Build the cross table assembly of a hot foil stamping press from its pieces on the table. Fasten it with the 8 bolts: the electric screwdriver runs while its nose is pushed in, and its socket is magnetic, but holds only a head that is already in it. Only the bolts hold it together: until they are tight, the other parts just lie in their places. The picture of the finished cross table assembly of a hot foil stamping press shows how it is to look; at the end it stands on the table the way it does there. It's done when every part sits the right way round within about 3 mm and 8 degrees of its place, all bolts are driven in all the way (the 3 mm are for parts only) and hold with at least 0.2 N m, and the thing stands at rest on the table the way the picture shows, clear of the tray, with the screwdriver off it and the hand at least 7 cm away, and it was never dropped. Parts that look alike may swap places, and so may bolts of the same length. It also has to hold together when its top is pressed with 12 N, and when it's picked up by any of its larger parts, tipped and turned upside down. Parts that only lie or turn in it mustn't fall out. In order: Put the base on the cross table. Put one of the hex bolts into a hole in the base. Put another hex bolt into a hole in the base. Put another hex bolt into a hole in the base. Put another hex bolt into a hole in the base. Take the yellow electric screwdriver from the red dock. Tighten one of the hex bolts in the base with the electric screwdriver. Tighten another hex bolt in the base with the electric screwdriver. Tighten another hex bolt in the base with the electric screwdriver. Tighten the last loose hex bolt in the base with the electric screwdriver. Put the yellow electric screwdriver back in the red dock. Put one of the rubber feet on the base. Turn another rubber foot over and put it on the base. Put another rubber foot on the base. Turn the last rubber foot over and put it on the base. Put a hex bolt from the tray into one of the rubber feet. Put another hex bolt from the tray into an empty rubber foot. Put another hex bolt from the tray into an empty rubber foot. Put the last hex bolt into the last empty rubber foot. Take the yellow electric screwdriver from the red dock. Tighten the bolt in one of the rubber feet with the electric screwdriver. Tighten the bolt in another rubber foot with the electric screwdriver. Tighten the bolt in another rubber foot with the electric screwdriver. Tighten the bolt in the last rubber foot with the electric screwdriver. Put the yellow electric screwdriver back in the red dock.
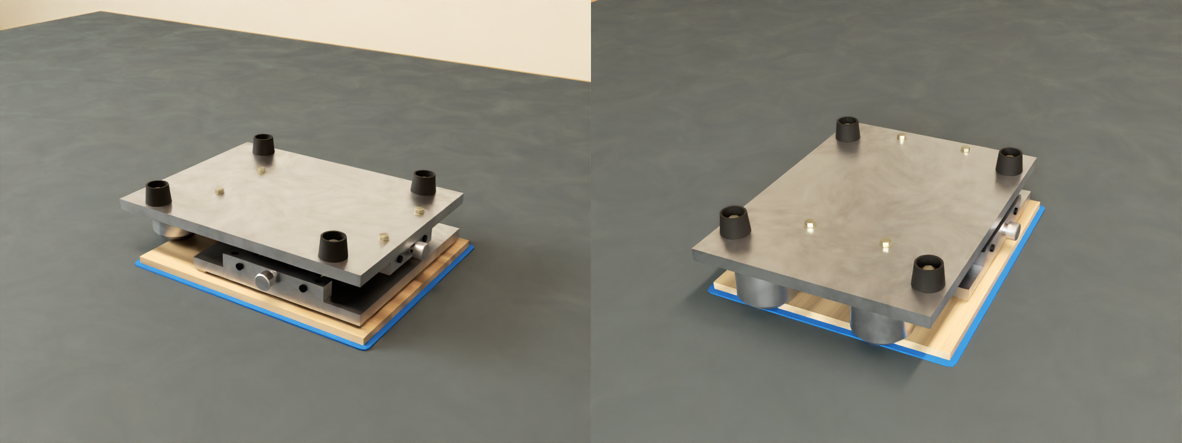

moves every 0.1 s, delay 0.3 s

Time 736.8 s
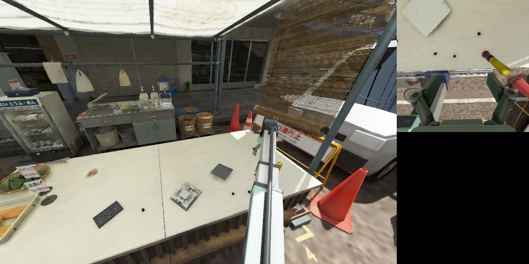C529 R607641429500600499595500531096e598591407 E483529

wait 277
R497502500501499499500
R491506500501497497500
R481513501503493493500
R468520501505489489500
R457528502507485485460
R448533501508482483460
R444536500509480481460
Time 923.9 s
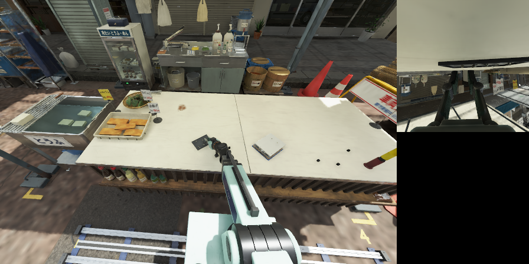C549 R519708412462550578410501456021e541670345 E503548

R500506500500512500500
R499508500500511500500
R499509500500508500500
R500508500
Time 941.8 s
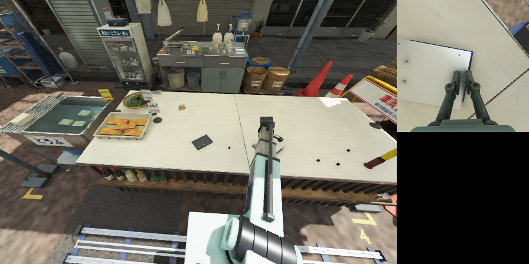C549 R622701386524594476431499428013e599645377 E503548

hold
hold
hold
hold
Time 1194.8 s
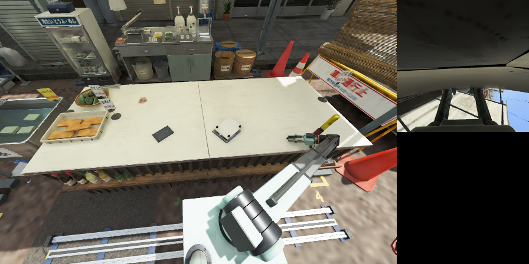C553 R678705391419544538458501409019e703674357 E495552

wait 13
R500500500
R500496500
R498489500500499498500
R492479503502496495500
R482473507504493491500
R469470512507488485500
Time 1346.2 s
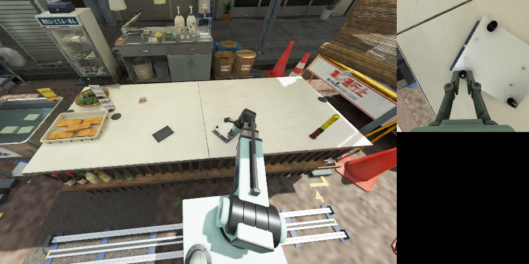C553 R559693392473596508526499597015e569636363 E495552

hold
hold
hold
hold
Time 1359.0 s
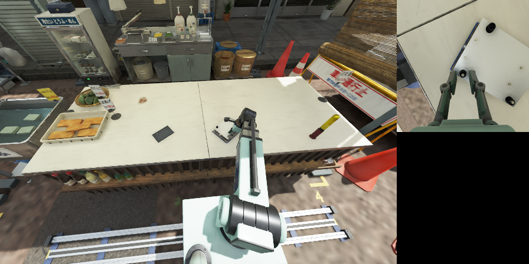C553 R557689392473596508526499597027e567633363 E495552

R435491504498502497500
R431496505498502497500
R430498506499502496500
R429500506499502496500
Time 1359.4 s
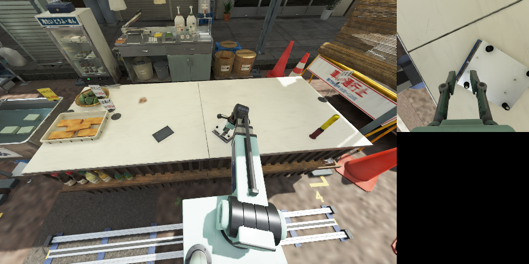C553 R540684393477597507527500596031e553628365 E495552

R429502506499502496500
R428503505499502497500
R427505505499502497500
R427505505499502497500
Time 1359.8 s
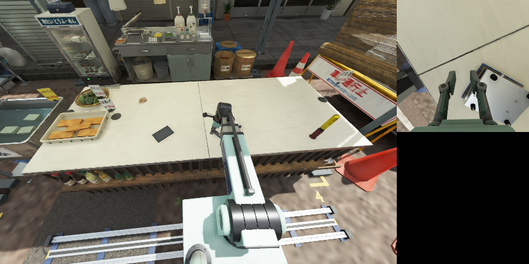C553 R521684395481598506529500596031e533627367 E495552

R428505505498502497500
R429504505498502497500
R429503505498502497500
R428504505499502497500
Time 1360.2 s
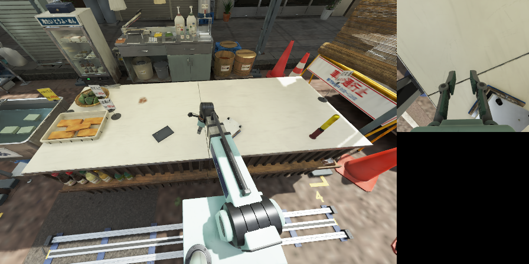C553 R498686397486599505532500595031e512628370 E495552

R428505505499502496500
R428507505499502496500
R429509506499502496500
R429510506498502497500
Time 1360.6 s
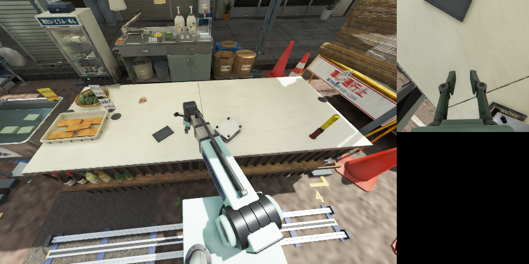C553 R473687399491599504534500594031e491629374 E495552

R428510505498502497500
R427510504498502497500
R427511504499502496500
R428514504499502496500
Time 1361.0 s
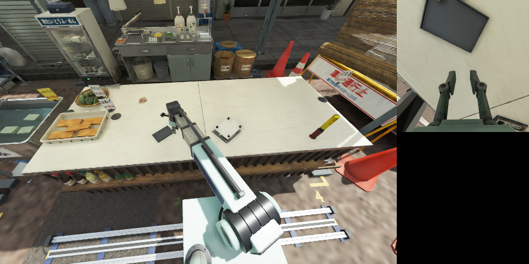C553 R453690401494600502536500593031e469632378 E495552

R432519504499502497500
R442523504499501497500
R456525503499501498500
R471521502
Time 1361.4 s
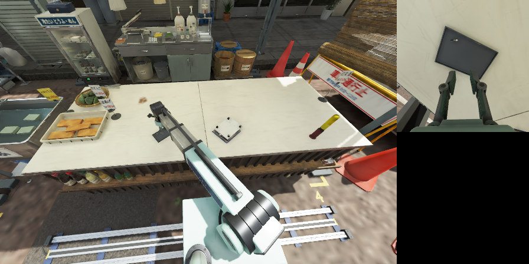C553 R428695403499600501538500592031e446635382 E495552

R485515500
R494509499
R499505499
hold
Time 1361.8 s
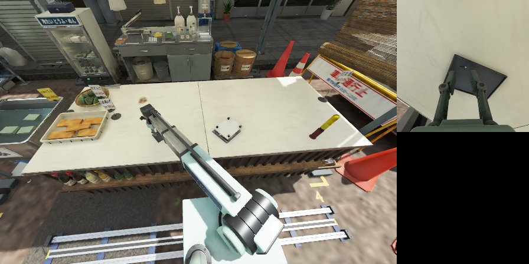C553 R419701403501600500539500592031e434641384 E495552

hold
hold
hold
hold
hold
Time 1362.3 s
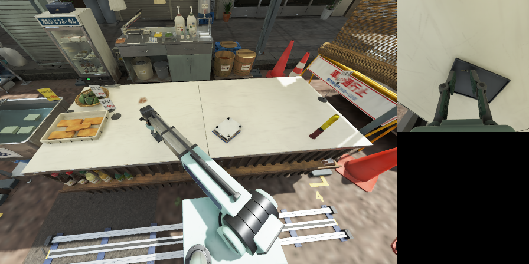C553 R418702403501600500539500592031e434642384 E495552

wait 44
R500500500500500500491
R501501501
R502502501500499500500
R503503501500498500500
R503505501500497500500
R502506501
R502507501500498500500
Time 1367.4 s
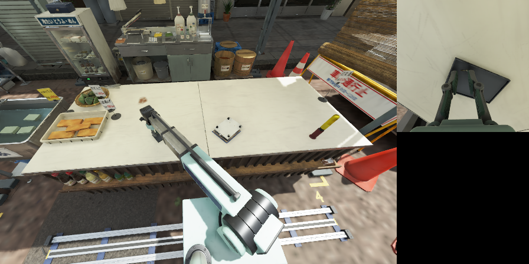C553 R419702403501600500538500593022e435643384 E495552

R501506501
R501505501
R500503500
R500502500
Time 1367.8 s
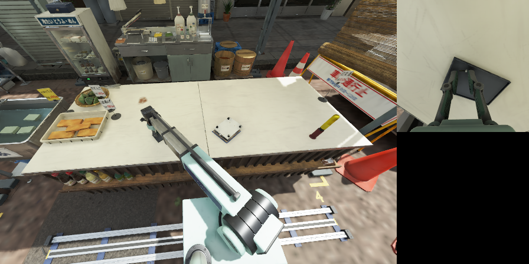C553 R420704404501600500536500593022e435645385 E495552

R500501500500500500478
hold
hold
hold
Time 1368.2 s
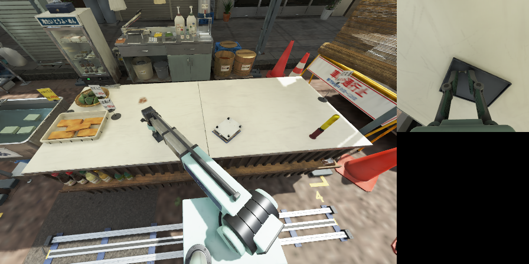C553 R420705404501600500536500593022e435645385 E495552

hold
hold
hold
hold
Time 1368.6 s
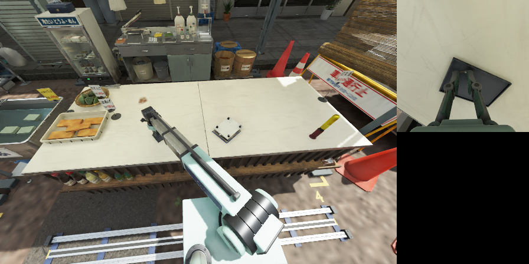C553 R420705404501600500536500593016e435645385 E495552

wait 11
R500500500
R500498500500501499500
R502495500500506499500
R504492500500512500500
R508494500500520500500
R510497500500525500500
R509502500500524500500
R507504500500519500500
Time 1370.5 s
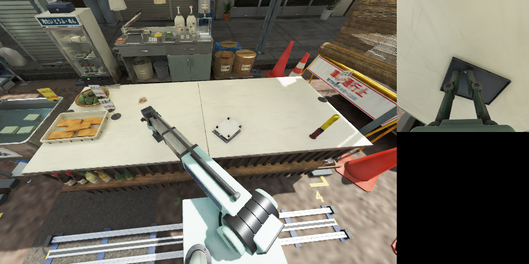C553 R420703404501600500542500591016e436643385 E495552

R504506500
R503505500
R502504500500502500500
R501502500
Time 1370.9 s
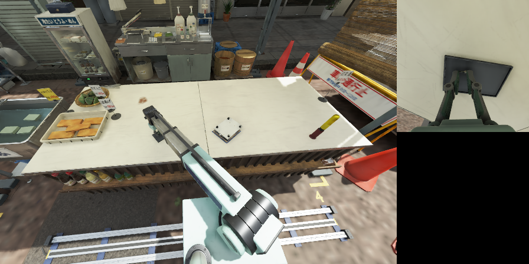C553 R423704404501600500564500577016e438644384 E495552

hold
hold
hold
hold
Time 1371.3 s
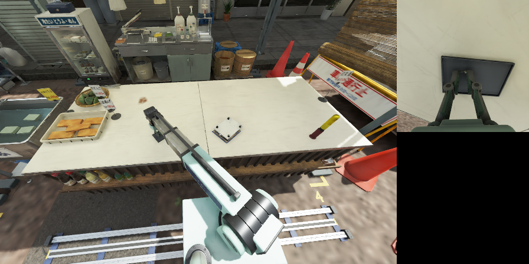C553 R424705404501600500565500576016e439645384 E495552

R500500500500500500515
R500500500500500500504
hold
hold
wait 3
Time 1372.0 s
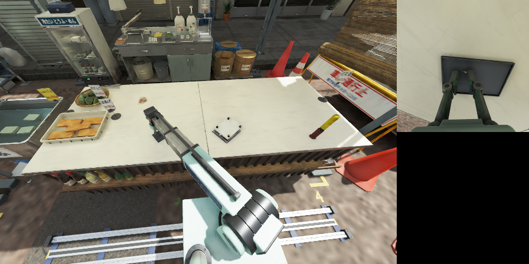C553 R424705404501600500565500576020e439645384 E495552

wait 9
R500498500499501500500
R500496500497503500500
R500492500493508500500
R500490500487514499514
R501491501481522498500
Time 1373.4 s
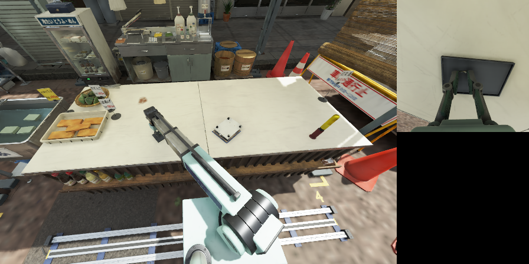C553 R423704404501600498566501575020e439645385 E495552

R501492501476527498500
R501494502473531498500
R501495503472532498500
R501495503471533498500
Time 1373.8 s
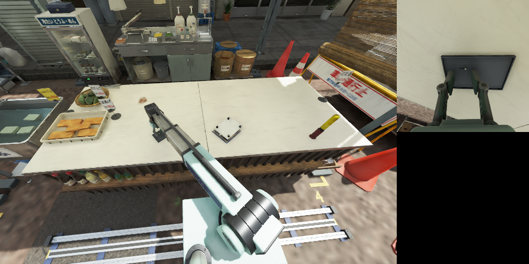C553 R424702404500598482579511560034e439643394 E495552

R501495503471533498500
R501495503471533498500
R500495504471532498500
R500495504471532498500
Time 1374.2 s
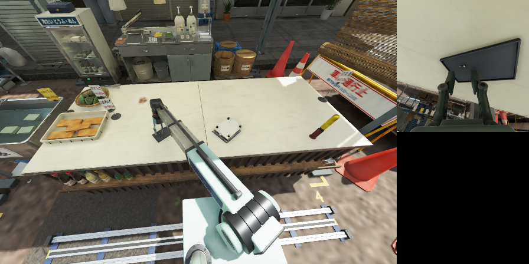C553 R424700405488587452596523518034e443647409 E495552

R500496504471532498500
R500496504472533498500
R500496505472533498500
R500498505473531498500
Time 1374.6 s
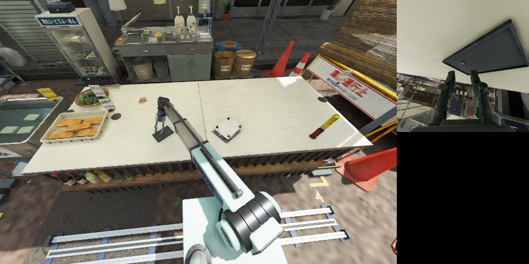C553 R424699406472571436596521482034e451654420 E495552

R500499505476528499500
R500501504481521499500
R500502503487515499500
R500502502
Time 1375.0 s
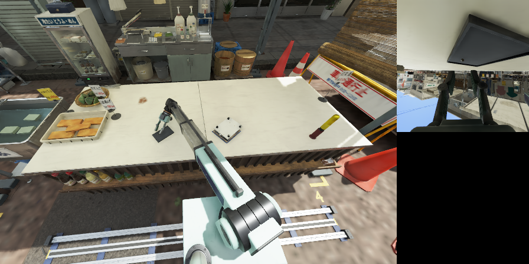C553 R424698408450552431584508446034e462663424 E495552

R500502501497504500500
hold
hold
hold
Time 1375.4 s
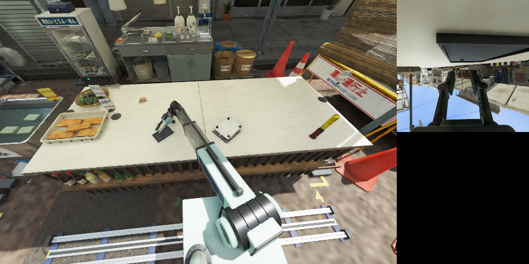C553 R424699409442545432576501435034e467667424 E495552

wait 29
R500500500500500500478
hold
R500501500
R500502500
R500505500
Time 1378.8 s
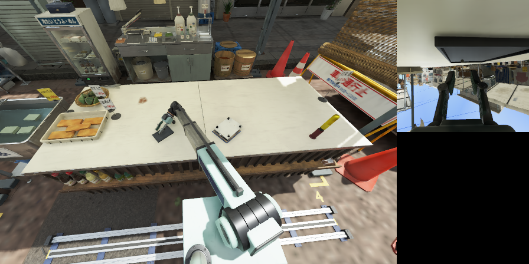C553 R424699409441545433576501435034e467667424 E495552

R500506500500501500500
R500507499
R500507500
R500508500
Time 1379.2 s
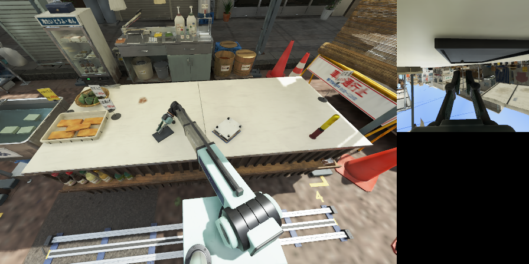C553 R424700409441545433576501435012e467668424 E495552

R500509500
R500509500
R500508500
R500507500
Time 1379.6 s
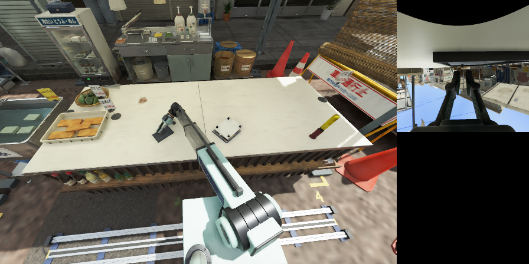C553 R424702408441545433575501434012e467670424 E495552

hold
hold
R500501500500500500494
R500501500500500500494
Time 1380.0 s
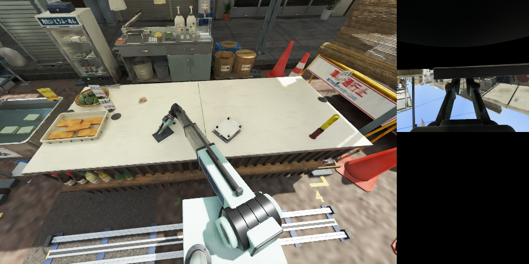C553 R424705408441545433575501434012e467672424 E495552

R500501500500500500494
hold
hold
hold
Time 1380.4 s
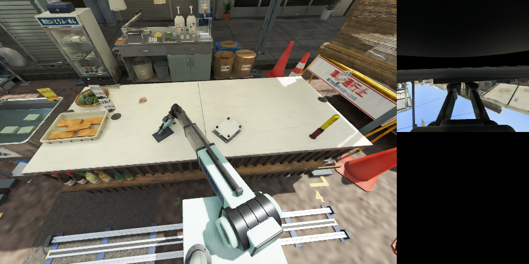C553 R424705408441544433575501434007e467673424 E495552

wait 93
R501497500
R503491500502500499500
R512482501505498498500
R523474500510496497500
R539471501515493495500
R552472500519491494500
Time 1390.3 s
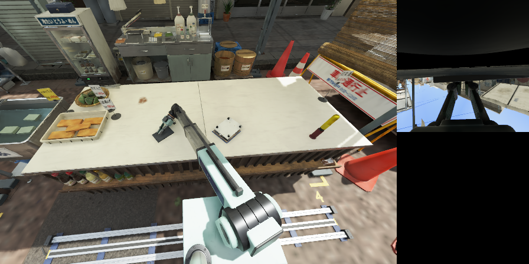C553 R425704408441545433575501434007e468670423 E495552

R561475501521489493500
R565480502523488492500
R567483502523488492500
R568485502523488492500
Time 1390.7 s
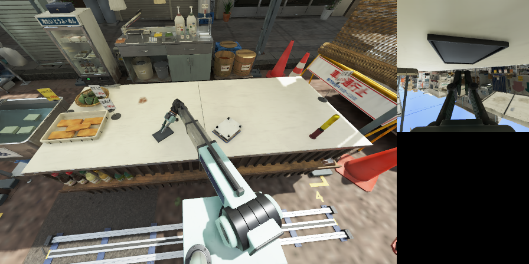C553 R437695408448559438580507440007e476655420 E495552

R570487502523489492500
R569488502524489492500
R570489502524488491500
R571490502524488491500
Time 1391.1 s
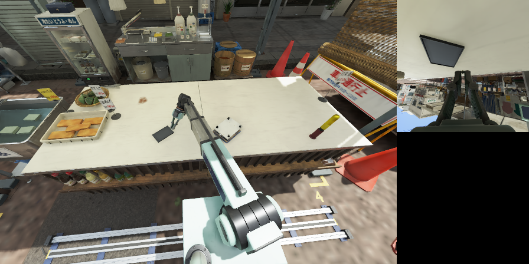C553 R460689409462579451588514455007e489641413 E495552

R572491502524488491500
R571493501524488492500
R571493501524488492500
R571493502524488492500
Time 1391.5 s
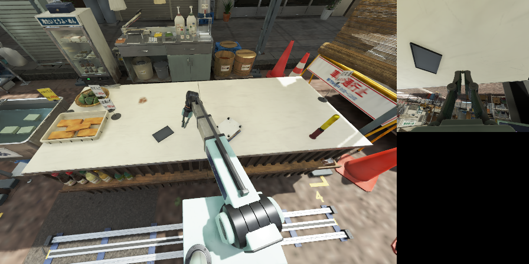C553 R482685409475592469594516470007e503632402 E495552

R572494503524489491500
R572494504524489491500
R571496504524489491500
R570498504524488492500
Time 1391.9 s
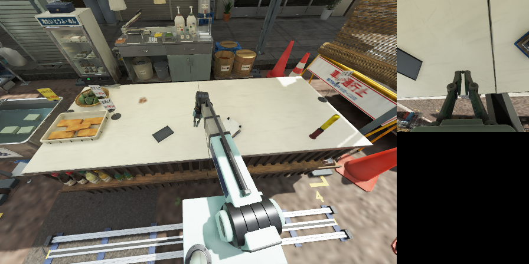C553 R502683409484598488598514485007e517626389 E495552

R565504504522489492500
R559510504520490493500
R544515503516493494500
R529517502512495496500
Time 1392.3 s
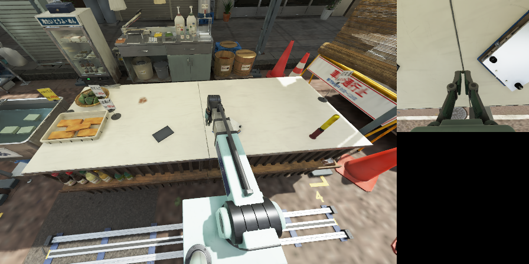C553 R527682410494599515600506501007e532626376 E495552

R515515501
R506511501
hold
hold
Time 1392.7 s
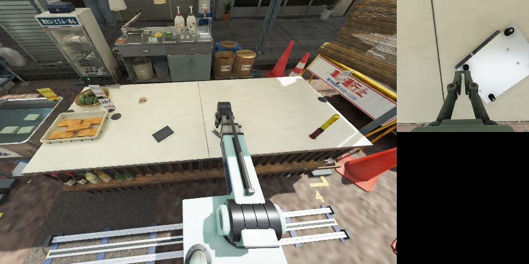C553 R538686411497596528600501508007e540631369 E495552

hold
hold
hold
hold
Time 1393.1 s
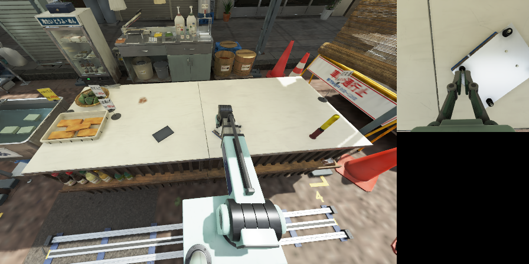C553 R539689411498595530600500509007e540632369 E495552

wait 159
R500502500500500499500
R500504500
R499505500500500498500
R499506500
hold
hold
hold
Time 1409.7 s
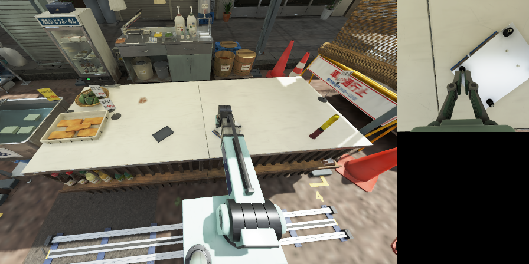C553 R538690411499595530600498509007e539633369 E495552

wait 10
R499501500501500499500
hold
hold
hold
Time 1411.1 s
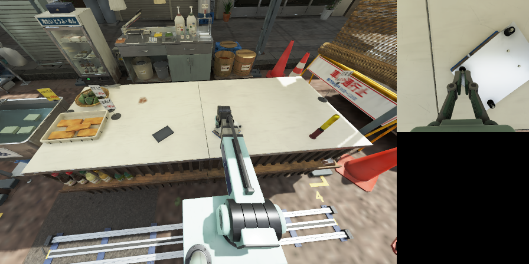C553 R538690411499595530600498509007e539634369 E495552

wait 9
R500501500
R500503500
R500506500
R500506500
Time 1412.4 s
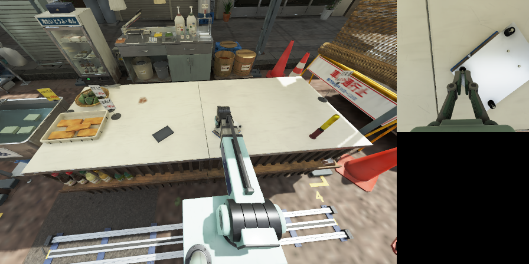C553 R538691411500595531600497509007e538634368 E495552

hold
hold
hold
hold
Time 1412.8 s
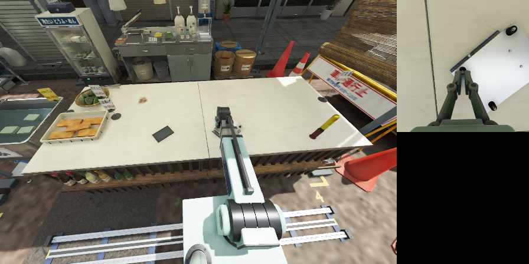C553 R538692411500595531600497509007e538636368 E495552

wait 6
R500500500500500500506
hold
hold
hold
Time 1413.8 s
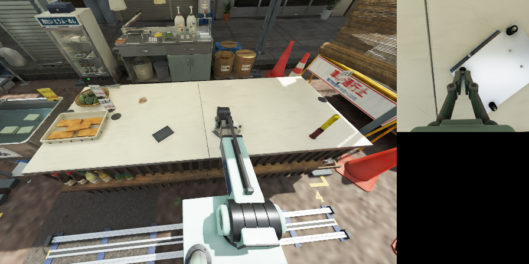C553 R538692411500595531600497509007e538636368 E495552

hold
hold
hold
hold
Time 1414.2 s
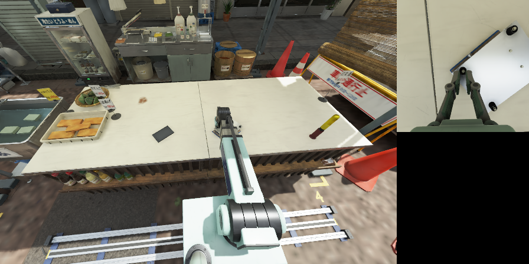C553 R538692411500595531600497509013e538636368 E495552

hold
hold
hold
hold
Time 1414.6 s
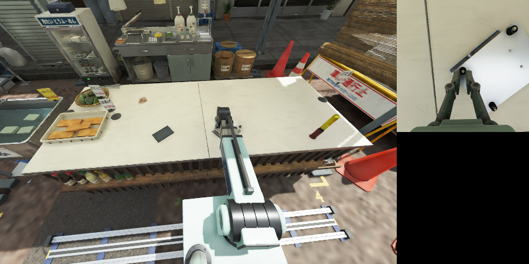C553 R538692411500595531600497509013e538636368 E495552

hold
hold
hold
hold
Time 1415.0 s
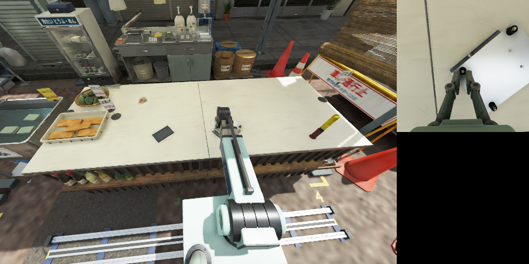C553 R538692411500595531600497509013e538636368 E495552

hold
hold
hold
hold
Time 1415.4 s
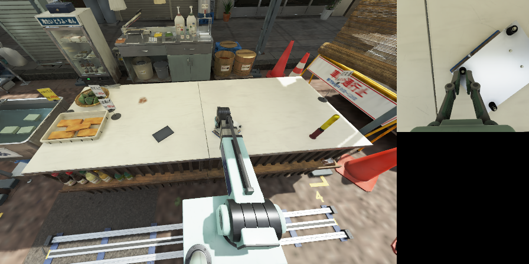C553 R538692411500595531600497509013e538636368 E495552

hold
hold
hold
hold
